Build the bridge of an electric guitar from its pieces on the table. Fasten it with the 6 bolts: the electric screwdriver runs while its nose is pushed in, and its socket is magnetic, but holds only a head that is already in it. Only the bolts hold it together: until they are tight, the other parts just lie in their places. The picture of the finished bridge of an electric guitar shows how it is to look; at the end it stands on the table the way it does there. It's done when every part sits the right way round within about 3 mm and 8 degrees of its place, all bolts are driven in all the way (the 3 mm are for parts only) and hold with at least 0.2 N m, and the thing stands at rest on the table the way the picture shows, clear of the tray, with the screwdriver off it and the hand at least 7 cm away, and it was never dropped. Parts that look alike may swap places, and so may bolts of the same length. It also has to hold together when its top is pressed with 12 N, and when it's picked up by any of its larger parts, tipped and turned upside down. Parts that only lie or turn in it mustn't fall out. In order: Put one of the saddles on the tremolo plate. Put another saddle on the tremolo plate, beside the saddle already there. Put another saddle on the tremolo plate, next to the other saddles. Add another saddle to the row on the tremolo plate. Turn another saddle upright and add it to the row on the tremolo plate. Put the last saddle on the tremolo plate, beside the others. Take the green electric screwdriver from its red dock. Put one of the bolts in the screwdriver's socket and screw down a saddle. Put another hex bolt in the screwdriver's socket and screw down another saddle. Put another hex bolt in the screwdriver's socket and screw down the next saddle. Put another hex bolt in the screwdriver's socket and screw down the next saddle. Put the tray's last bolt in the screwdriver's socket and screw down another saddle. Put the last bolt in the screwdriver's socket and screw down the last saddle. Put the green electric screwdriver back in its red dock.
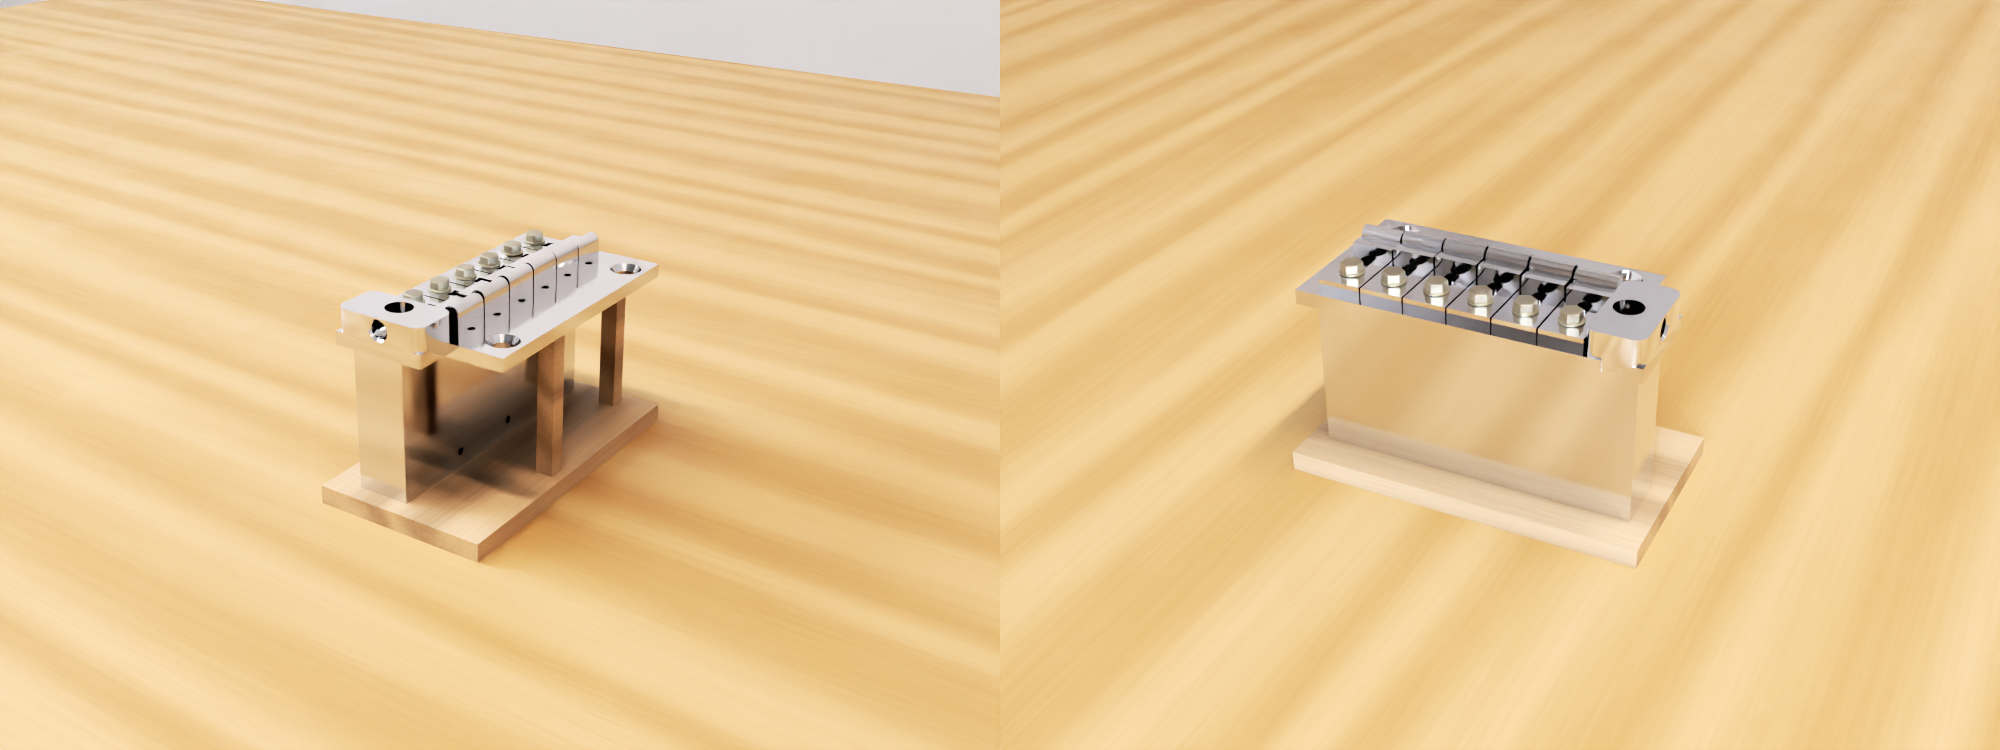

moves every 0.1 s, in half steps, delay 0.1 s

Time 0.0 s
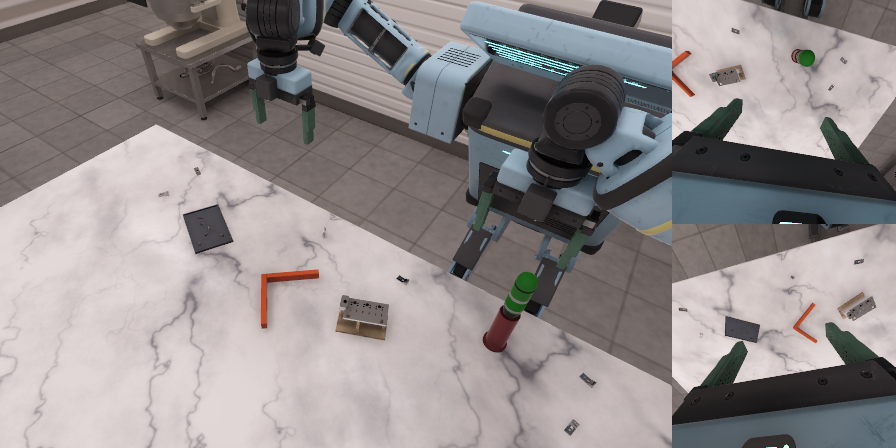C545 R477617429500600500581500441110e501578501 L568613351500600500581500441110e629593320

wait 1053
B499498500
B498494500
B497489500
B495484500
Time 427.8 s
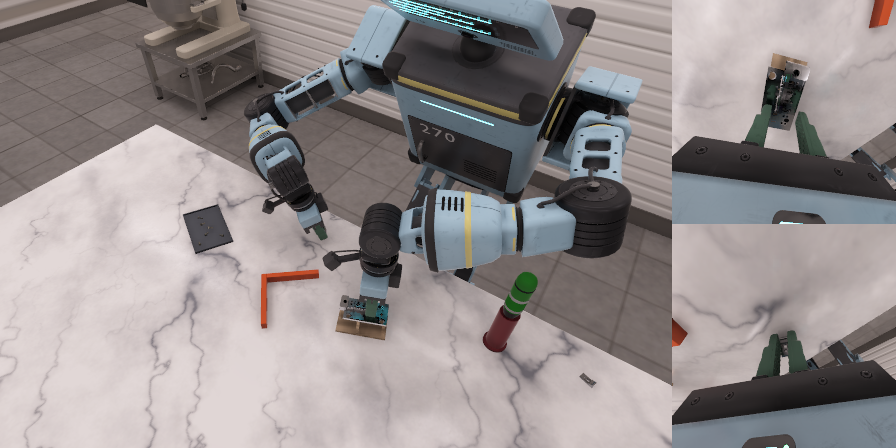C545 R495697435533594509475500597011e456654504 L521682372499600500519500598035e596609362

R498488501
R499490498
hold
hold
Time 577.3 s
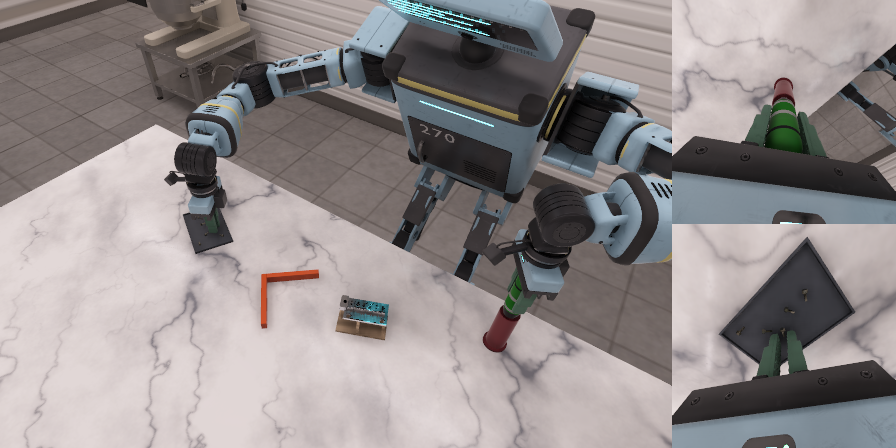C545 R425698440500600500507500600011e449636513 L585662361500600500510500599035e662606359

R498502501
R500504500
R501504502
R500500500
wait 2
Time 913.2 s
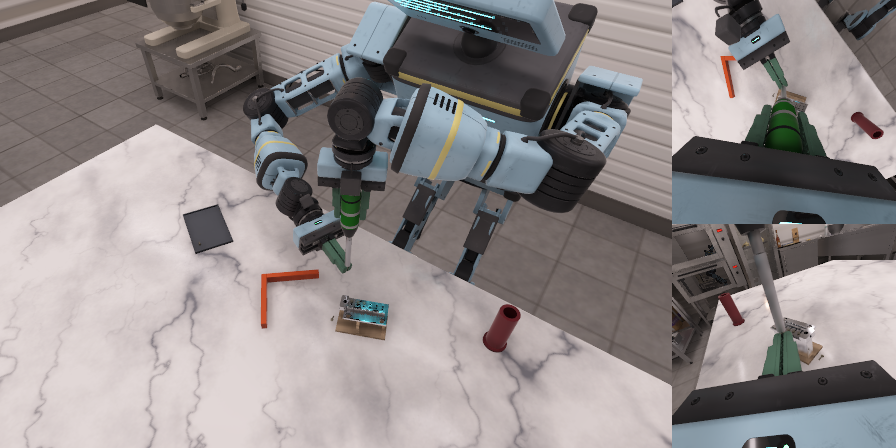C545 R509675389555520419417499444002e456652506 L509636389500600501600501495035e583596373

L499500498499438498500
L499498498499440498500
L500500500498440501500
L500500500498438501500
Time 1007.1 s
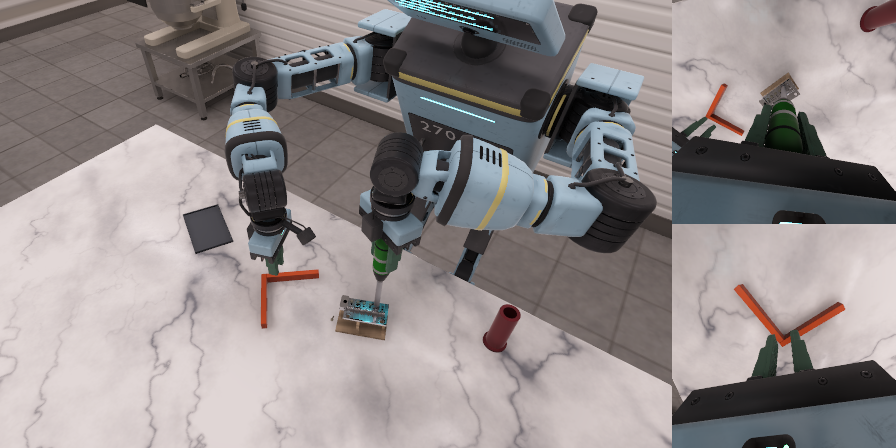C545 R471680394500600500473500404019e458614470 L524649373500600500551500414035e600605361

L500510500
hold
L500512500
hold
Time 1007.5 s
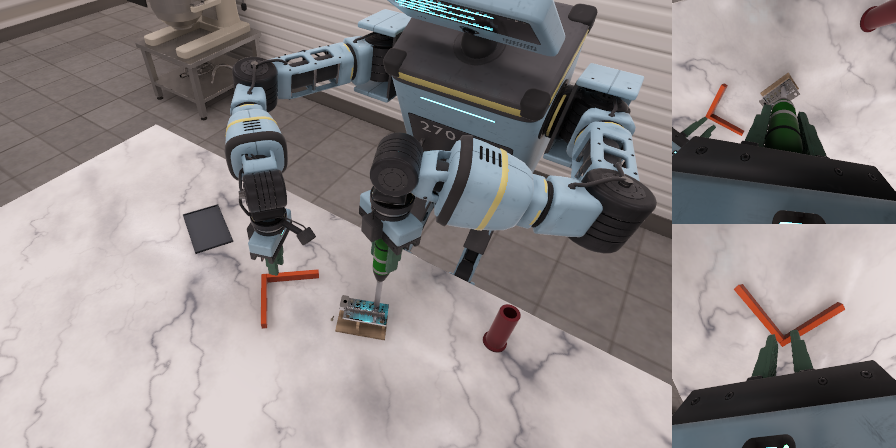C545 R471680394500600500473500404019e458614470 L524649373500600500551500414035e600605361

hold
hold
hold
hold
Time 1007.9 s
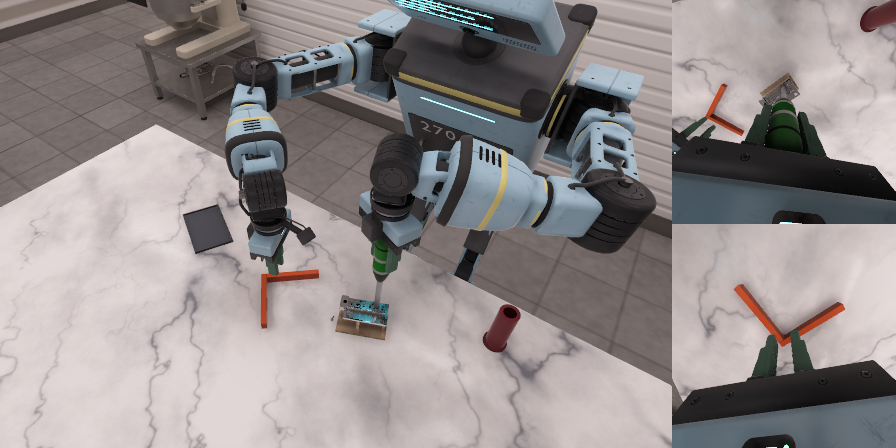C545 R471680394500600500473500404019e458614470 L524649373500600500551500414035e600605361

hold
L500512500
hold
hold
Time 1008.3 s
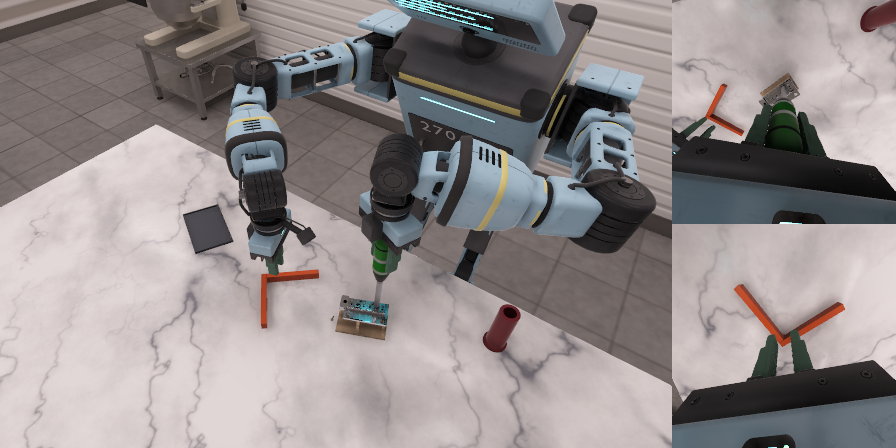C545 R471680394500600500473500404019e458614470 L524649373500600500551500414035e600606361

hold
hold
L502512499
hold
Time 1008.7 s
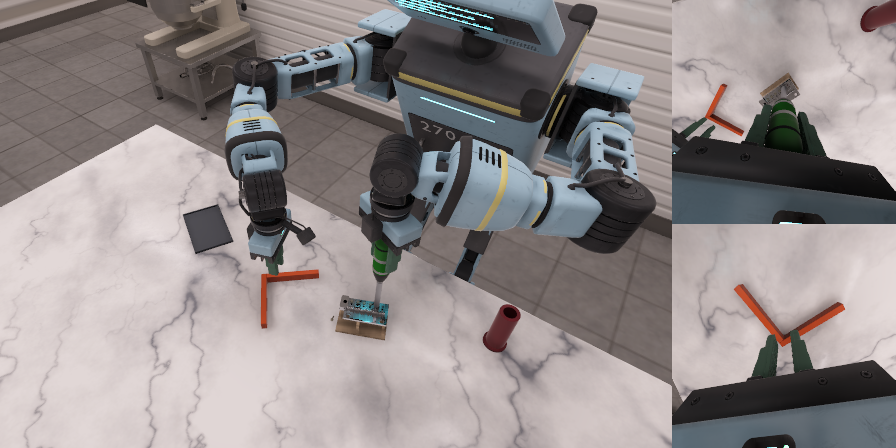C545 R471680394500600500473500404019e458614470 L524649373500600500551500414035e600606361

hold
hold
L500512500
hold
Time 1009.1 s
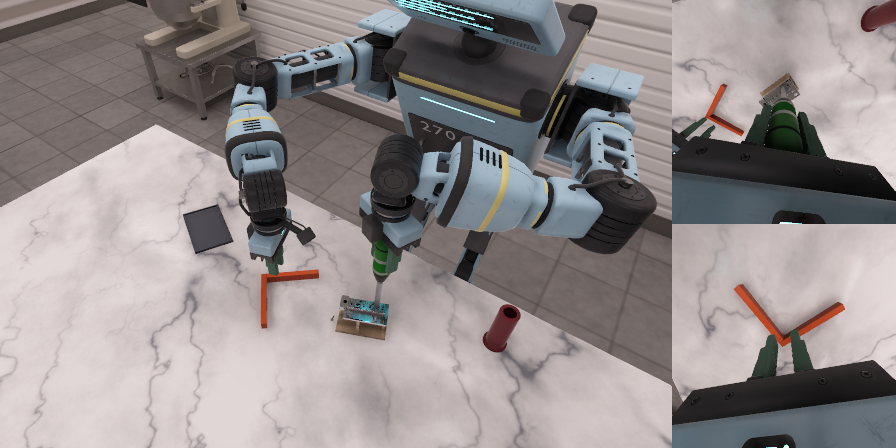C545 R471680394500600500473500404019e458614470 L524650373500600500551500414035e600606361

hold
hold
hold
hold
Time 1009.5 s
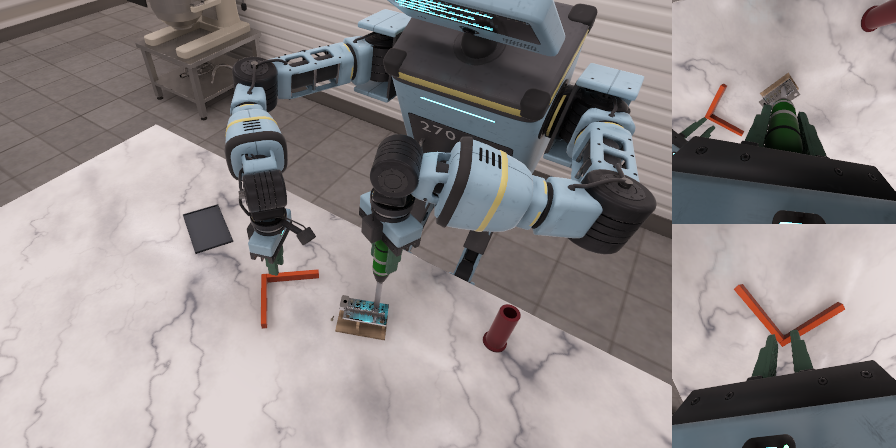C545 R471680394500600500473500404019e458614470 L524650373500600500551500414035e600606361

hold
hold
Le492558499
hold
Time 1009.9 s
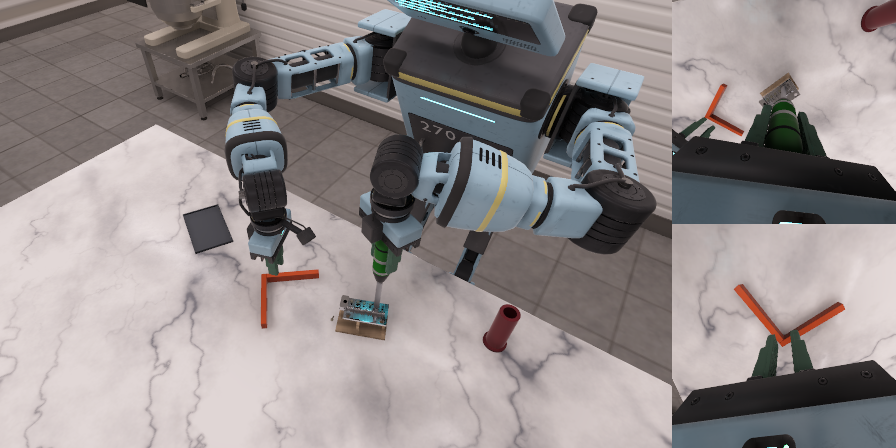C545 R471680394500600500473500404019e458614470 L524649373500600500551500414035e600606361

hold
hold
hold
hold
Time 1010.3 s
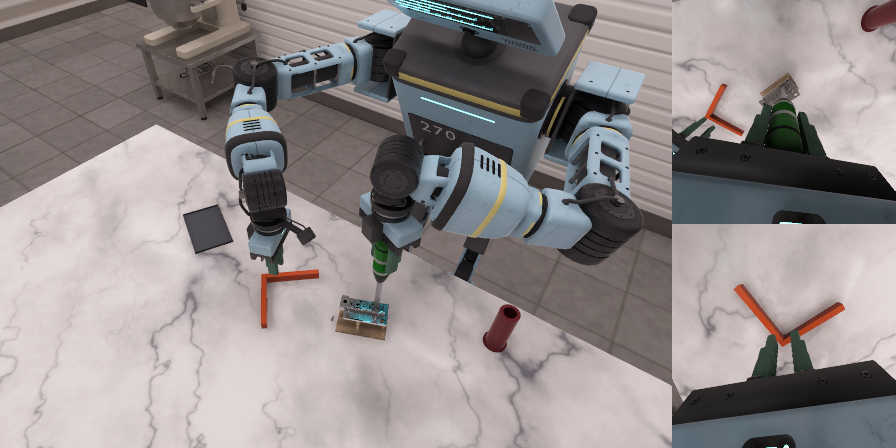C545 R471680394500600500473500404019e458614470 L524650373500600500551500414035e598612361

hold
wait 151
L500510500
L500506500e502494499
L500502500
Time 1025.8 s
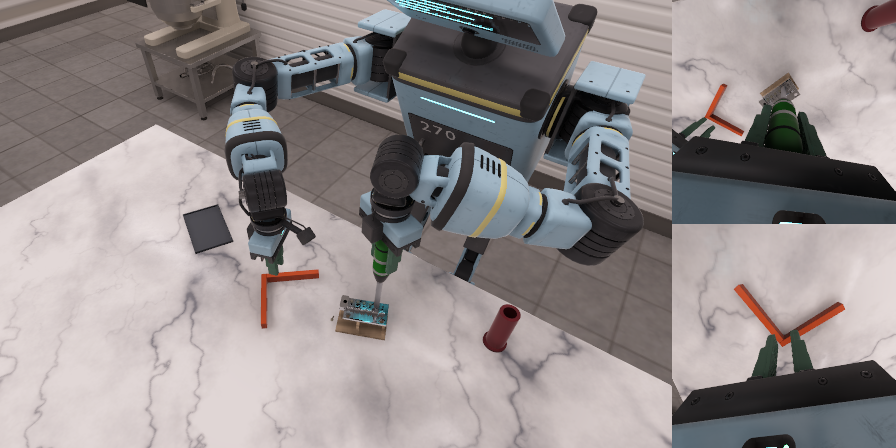C545 R471680394500600500473500404019e458614470 L524650373500600500551500414035e599612361

L500496500e503482500
L502488499
L502480499e504474502
L509466498500492500500e508462501
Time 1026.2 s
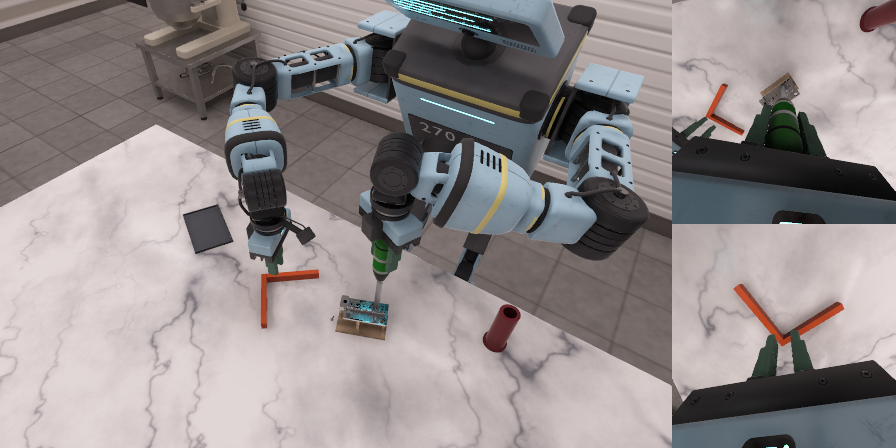C545 R471680394500600499473500404019e458614470 L524649373500600501551500414035e599609361

L522458495499480498500e522458498
R504504499e500504497 L540464488499468498500
R508506491 L556464483500452500500e554478484
R519520485e508518481 L569470477502442499500e571468483
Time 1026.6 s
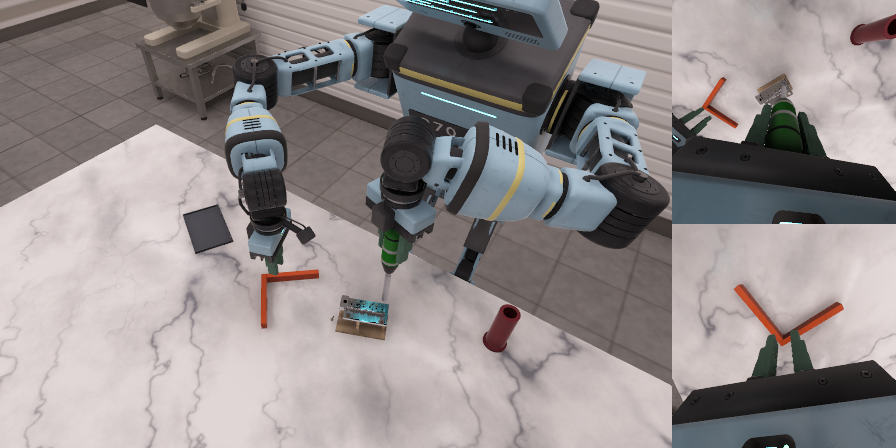C545 R471680394500600499473499404019e459613469 L529641372500600500562500421035e603602360

R529512466 L572456471500438503500e579448489
R543534464 L569476474502440499500
R547522451 L553470477500450500500
R549530452e542514447 L537484485500464500500
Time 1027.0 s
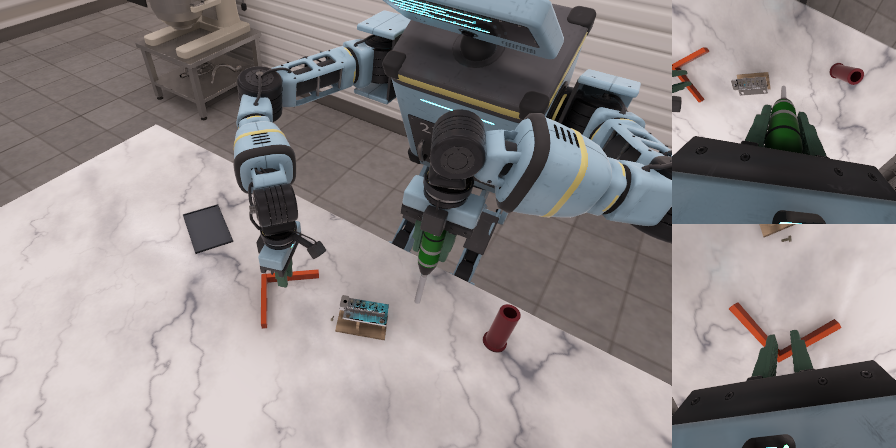C545 R476684389501600500473500404019e462617463 L542636367500600501587500451035e619596357

R547530456 L519490492500480500500
R542524463 L509494498500492500500
R532520476
R520510486
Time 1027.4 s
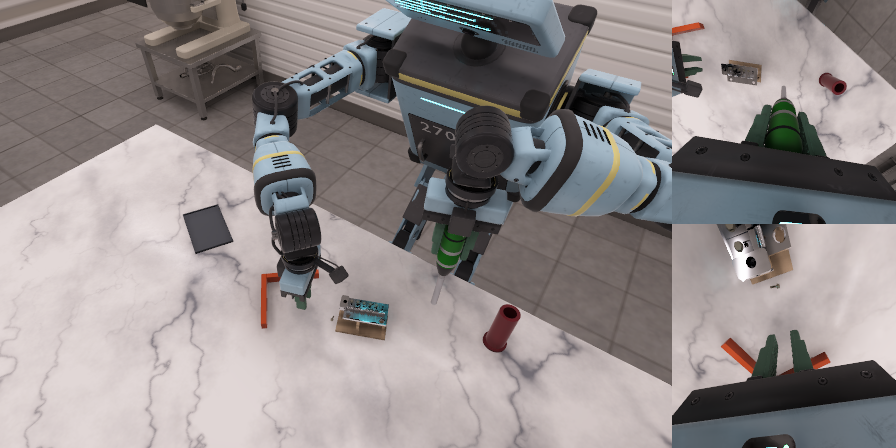C545 R486690379501600500473500404019e471621452 L549633364500600501596500473035e624595357

R509506495
hold
hold
hold
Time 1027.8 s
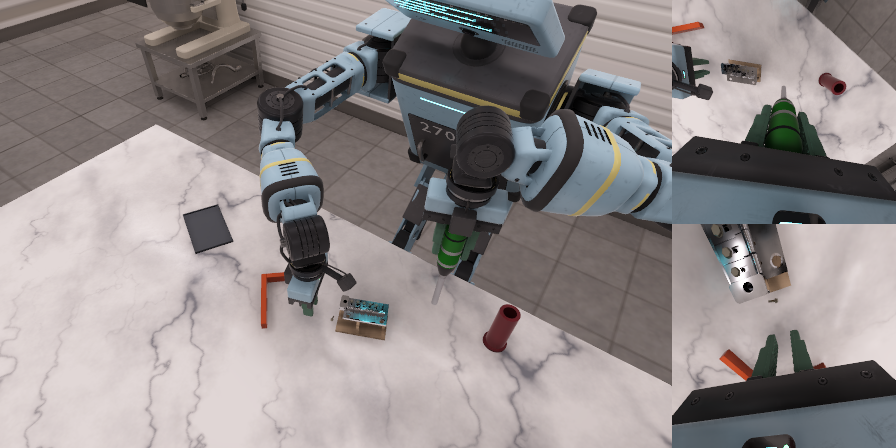C545 R490692377500600500473500404019e473622451 L549632364500600501596500473035e624595357

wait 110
R504502499
R513504497
R523506497
R533508496
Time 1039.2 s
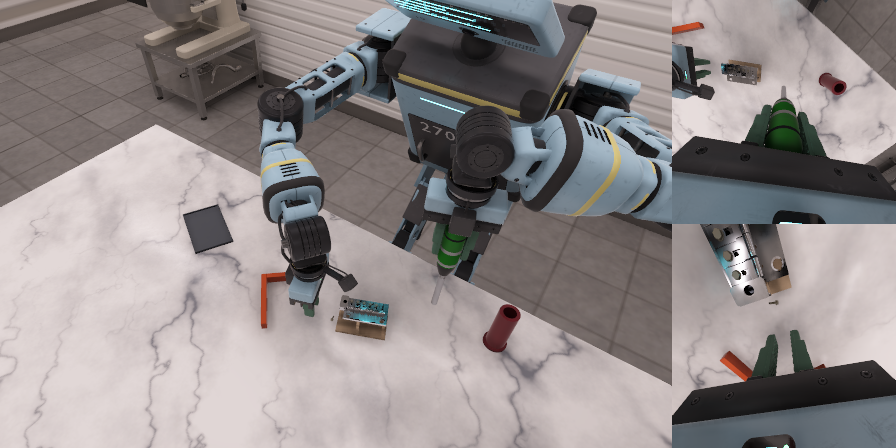C545 R491693376500600500473500404019e473622450 L549633364500600501596500473035e624595357

R536508496 L500498500
R533510496
R524510498
R517510499
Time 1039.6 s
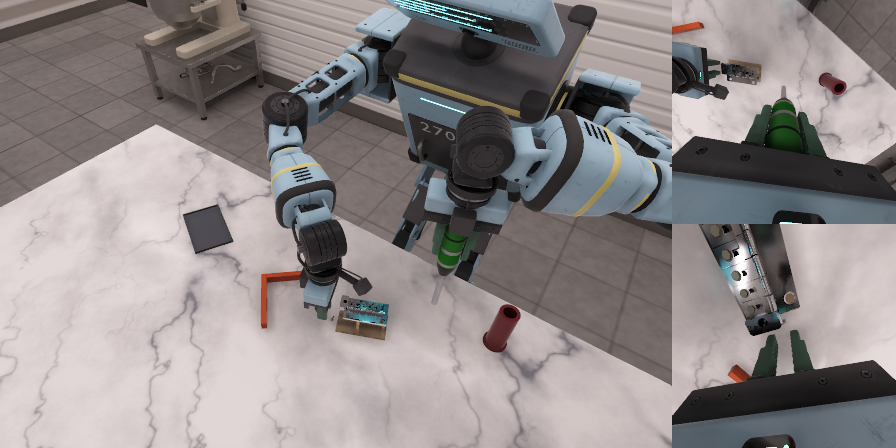C545 R498694375500600500473500404019e476624448 L549633364500600501596500473035e624595357

R507510499e506498495 L500498500
R502512499
R500508500
hold
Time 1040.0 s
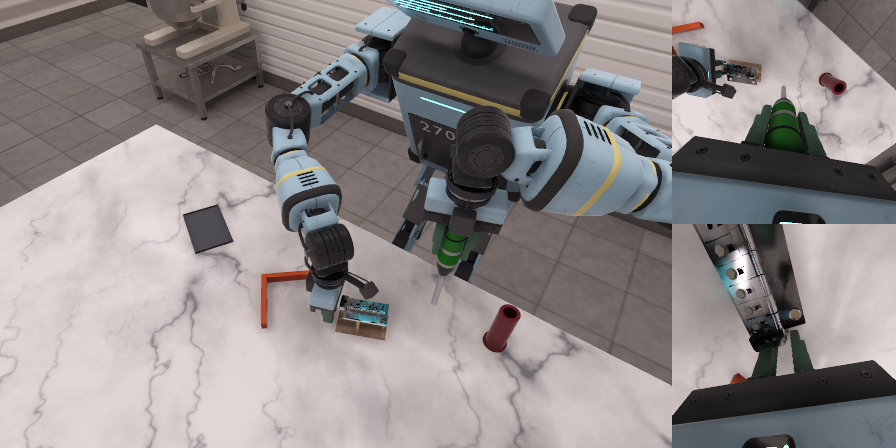C545 R500697375500600500473500404019e477624447 L549632364500600501596500473035e624594357

R500500500
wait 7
R499502498
R500504497500498500500
R500504497
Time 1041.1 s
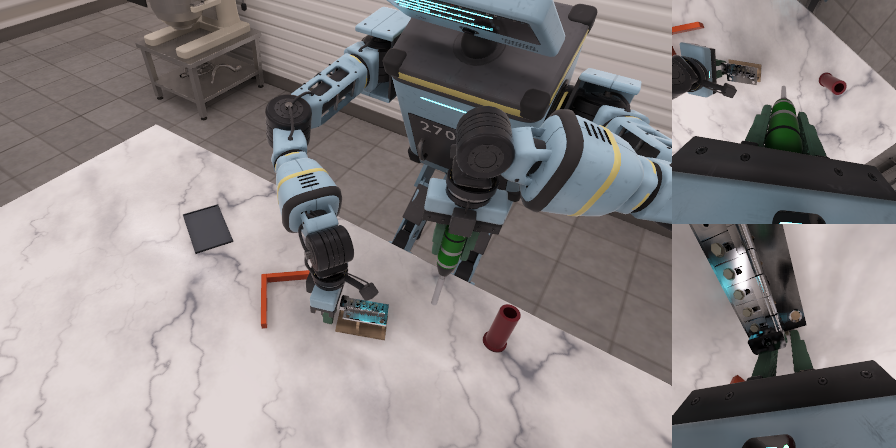C545 R500697375500600500473500404019e478624447 L549633364500600501596500473035e624594357

R502506499
R502506499
R500506500
R499504498
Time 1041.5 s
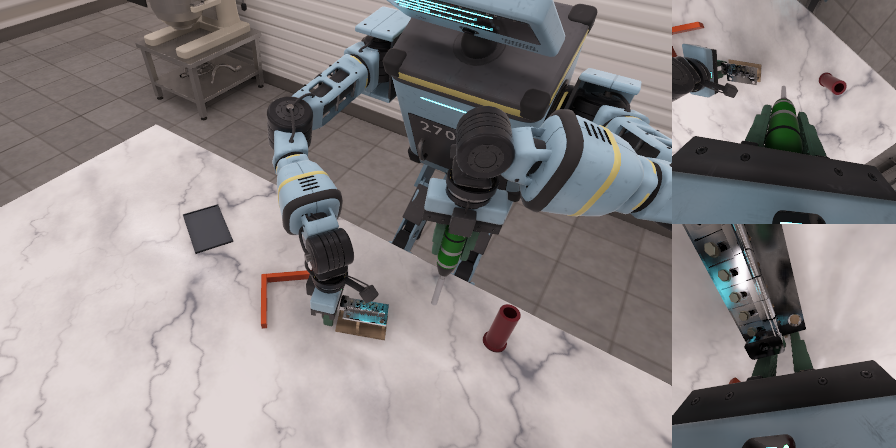C545 R500699375500600500474500404019e478625446 L549633364500600501596500473035e624594357

hold
R500500500
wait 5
R500500500500500500497
hold
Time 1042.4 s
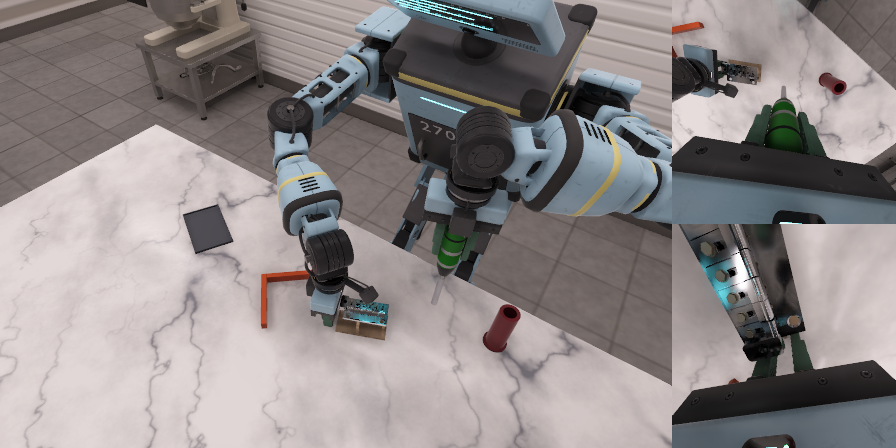C545 R500699374500600500474500404019e478626446 L549633364500600501596500473035e624594357

hold
R500500500500500500497
hold
R500500500500500500497
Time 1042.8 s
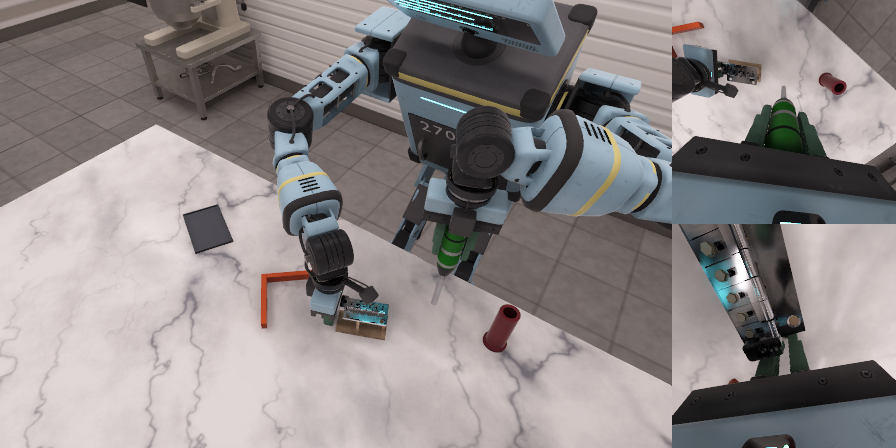C545 R500699374500600500474500404013e478626446 L549633364500600501596500473035e624594357

hold
R500500500500500500497
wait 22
R500498500
R498494501
R497492503
R493492504
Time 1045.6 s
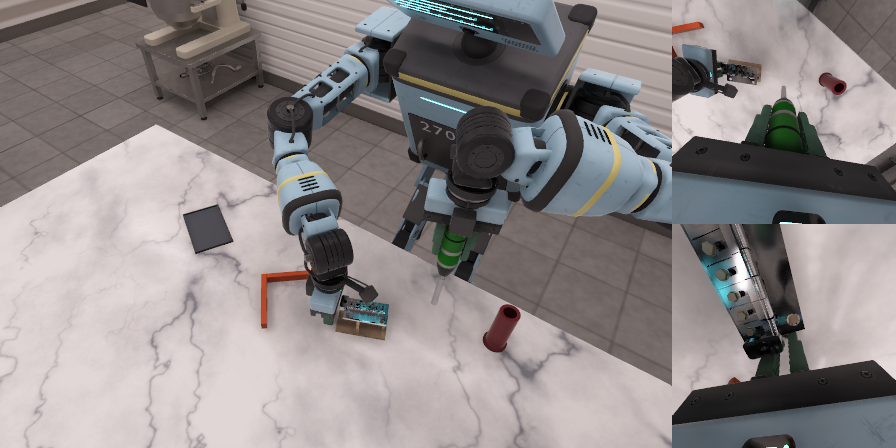C545 R500698375500600500474500404013e478625446 L549633364500600501596500473035e624594357

R485492504
R478494505500494500500
R475496505500478500500
R476496502500460500500
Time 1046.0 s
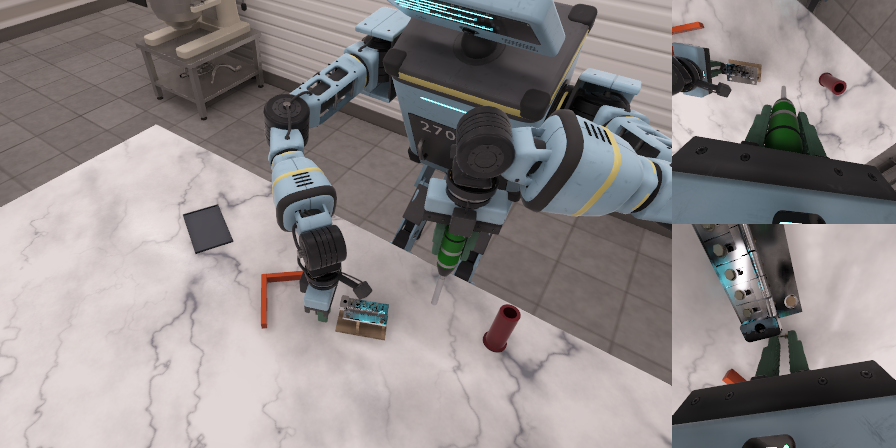C545 R496697375500600500477500403013e476625448 L549633364500600501596500473035e624594357

R477498501500444500500
R477500501500434500500
R477500501501430502500e497496503
R477500501501430502500
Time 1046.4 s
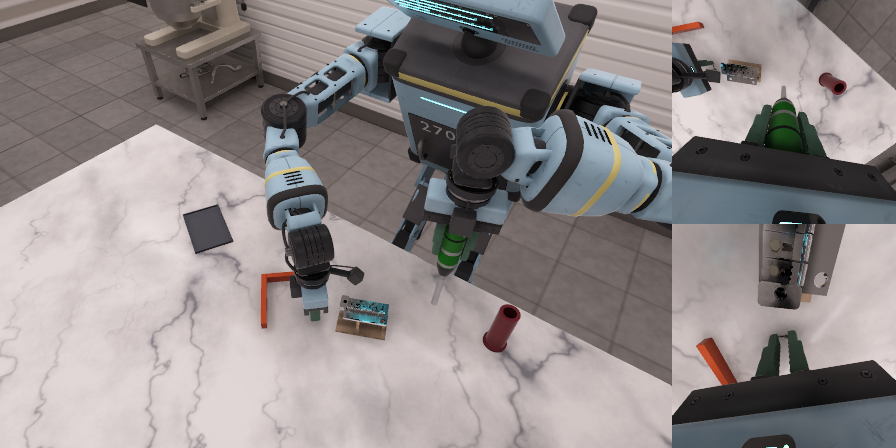C545 R491697376501600500520500402013e475625449 L549633364500600501596500473035e624594357

R479500499500430500500
R477502501500432500500
R483504501500442500500
R488504502500456500500e498498501
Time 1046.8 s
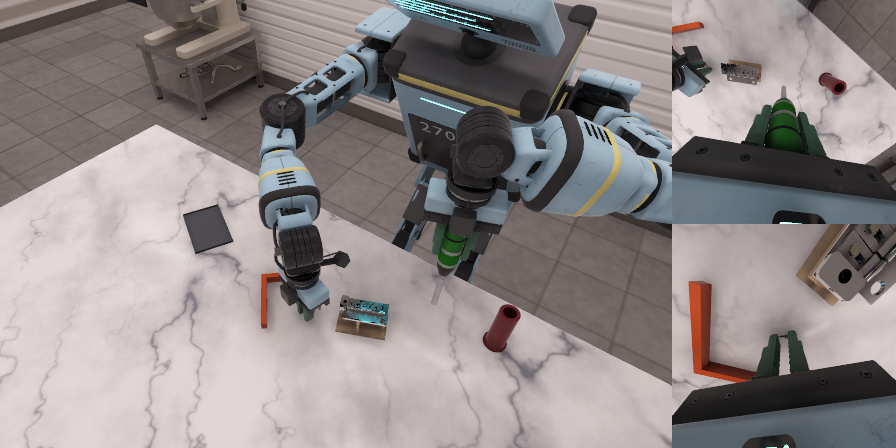C545 R486697376500600500566500424013e474625450 L549633364500600501596500473035e624595357

R496508501500478500500
R500508500500494500500
R501508502
R501504502500500500506
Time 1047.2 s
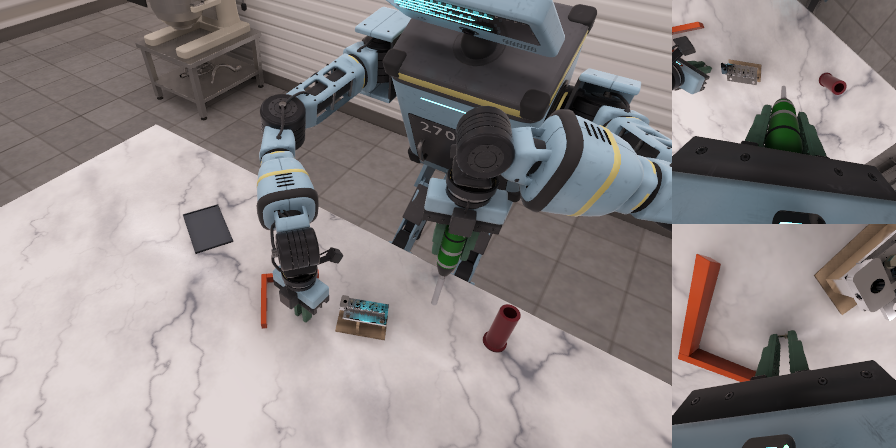C545 R486699376500600500576500435013e474626450 L549633364500600501596500473035e624595357

hold
hold
hold
hold
R500496500
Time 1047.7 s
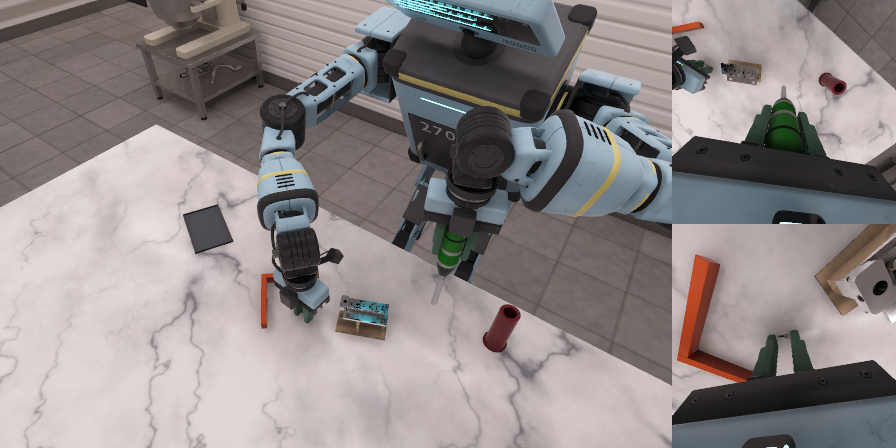C545 R486699376500600500576500435019e474626450 L549633364500600501596500473035e624595357

R500492500500502500497
R498488501500510500500
R497488503500522500497
R496490501500540500497
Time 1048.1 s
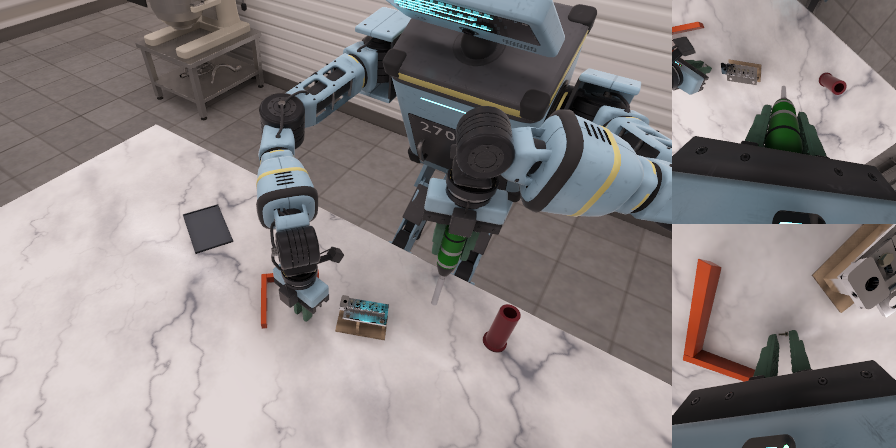C545 R485697376500600500572500431015e474625450 L549633364500600501596500473035e624595357

R496494501500554500500
R495496504500562500500e495492504
R497500505500566500500
R498500504498568501500
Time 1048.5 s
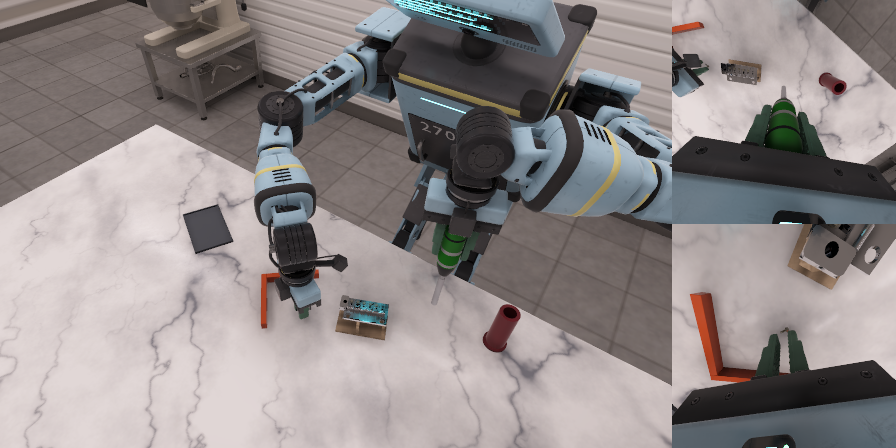C545 R485696377501600501544500410013e473624451 L549633364500600501596500473035e624595357

R499502506500570500500
R498498504500570500503
R500498503500570500500e497494503
R503500503500570500497
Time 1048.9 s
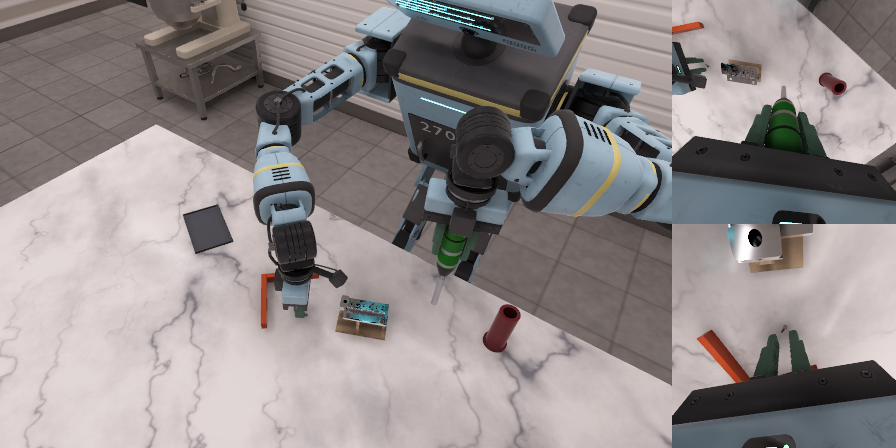C545 R484696378500600500487500401016e472625452 L549633364500600501596500473035e624595357

R501500504500566500500
R501500504500558500500
R500500503500548500500
R500500503500532500500e500494500
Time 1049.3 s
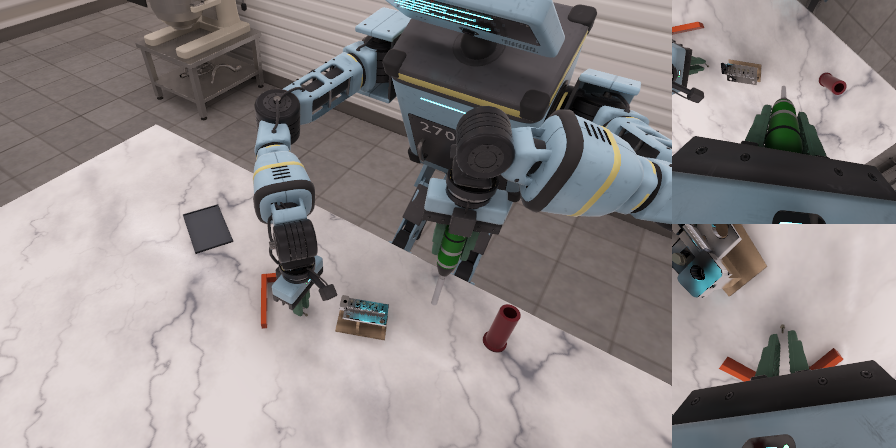C545 R484696378500600500444500417013e471624452 L549633364500600501596500473035e624595357

R501500502500516500500
R500500500500506500500
R500502500500502500503
hold
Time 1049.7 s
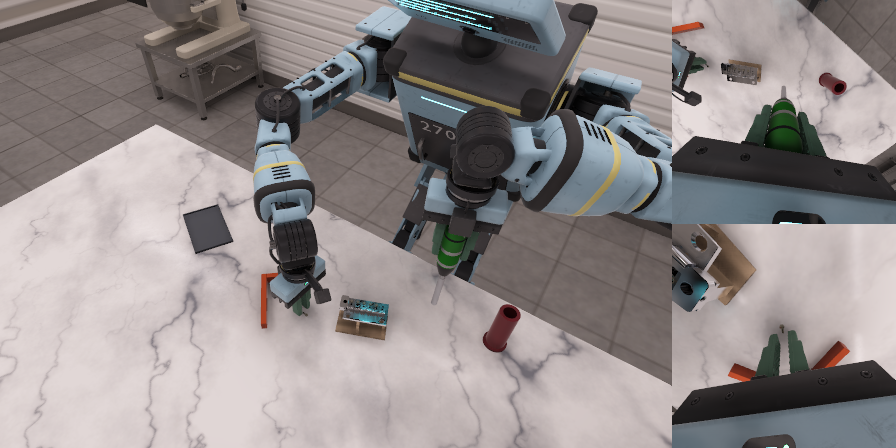C545 R484696379500600500435500424015e471624452 L549633364500600501596500473035e624594357

R500498500500498500497
hold
R500500500500500500500
hold
hold
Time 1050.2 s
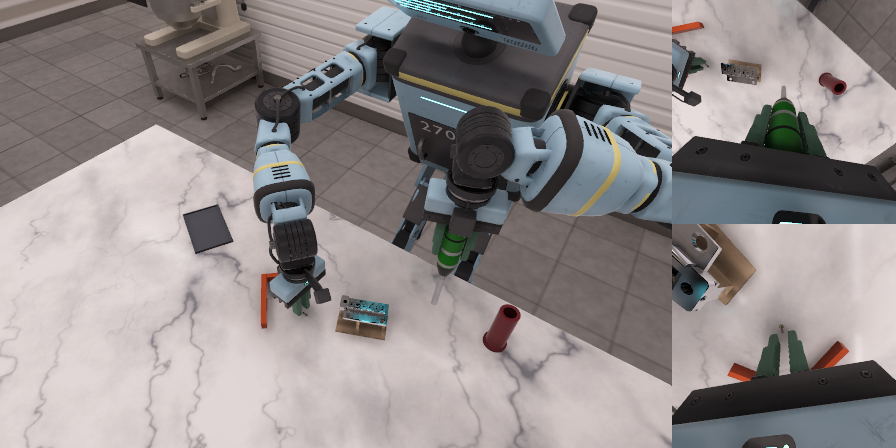C545 R484696378500600500435500424013e471623452 L549633364500600501596500473035e624594357

hold
R501500502500500500503
hold
R498500501500500500497
hold
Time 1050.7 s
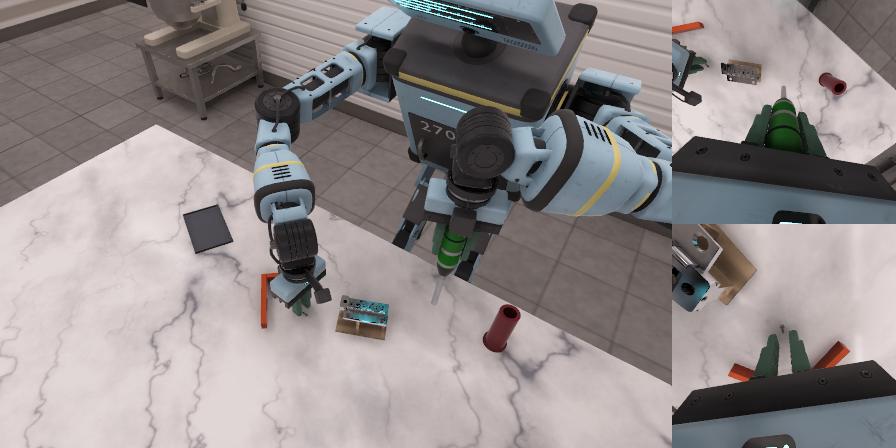C545 R485696379500600500435500424015e471624453 L549633364500600501596500473035e624594357

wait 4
R500500500500500500503
hold
R500500500500500500497
hold
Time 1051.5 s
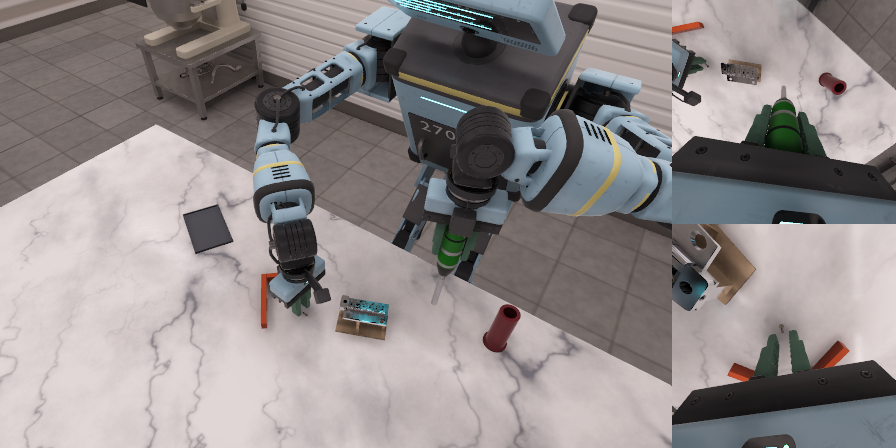C545 R484696379500600500435500424016e471624453 L549633364500600501596500473035e624594357

hold
hold
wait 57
R500500500500502500500
R503502500500506500500
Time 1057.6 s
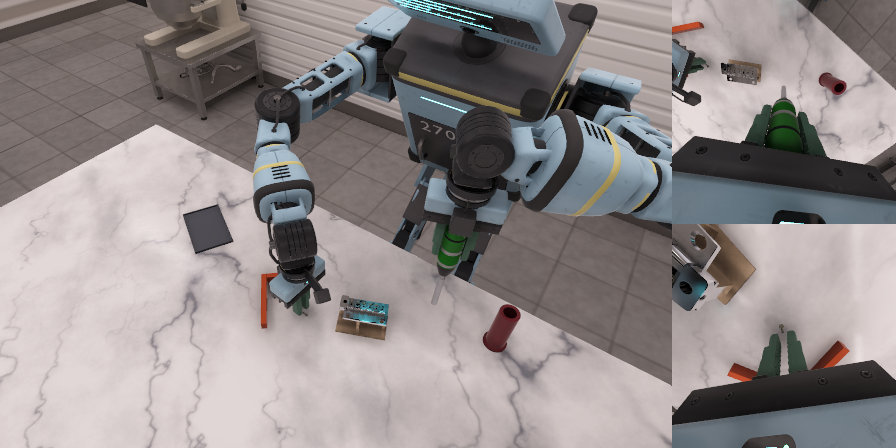C545 R484696379500600500435500424011e471624453 L549633364500600501596500473035e624594357

R503504500500508500500
R503506500500510500500
R500506500500508500500
hold
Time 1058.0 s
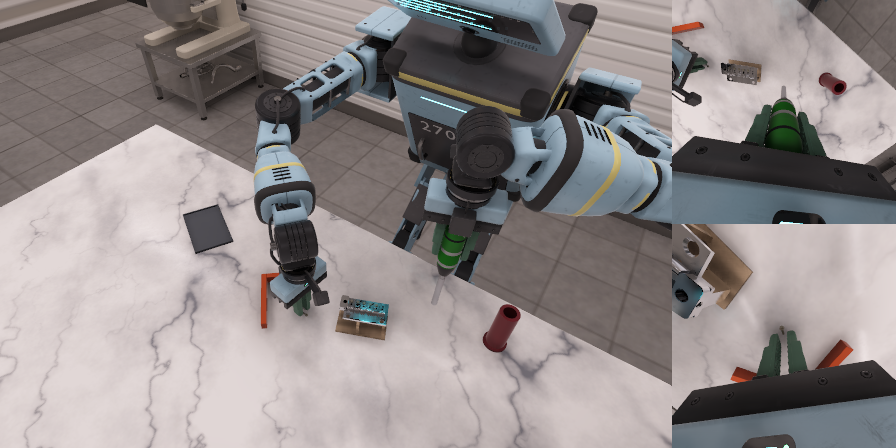C545 R485697379500600500430500428011e472624452 L549633364500600501596500473035e624594357

R500500500
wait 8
R501502502
R501506502
R500510500500502500500
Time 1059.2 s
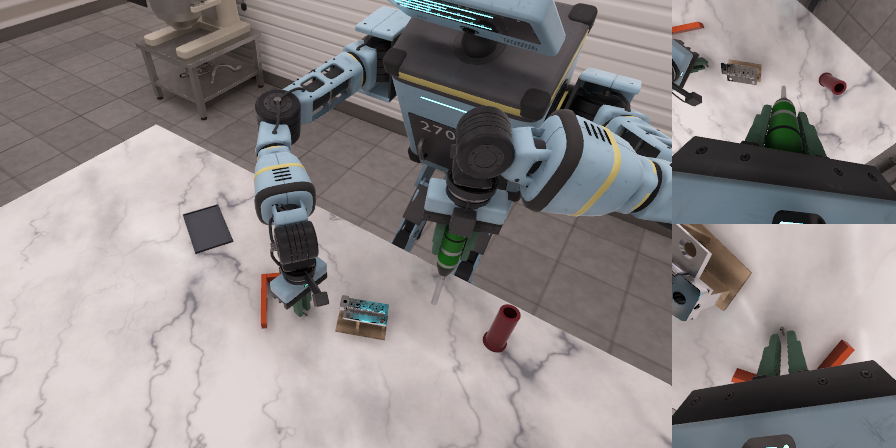C545 R485698379500600500430500429011e472624452 L549633364500600501596500473035e624594357

R500508500
R502506499
hold
R501502502
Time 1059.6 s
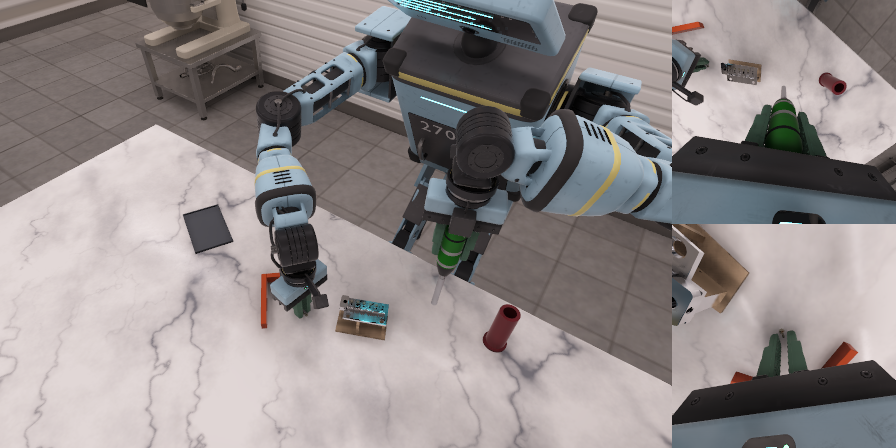C545 R485699378500600500429500429011e472625452 L549633364500600501596500473035e624594357

R501504502
hold
R500500500
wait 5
R501500502500500500489
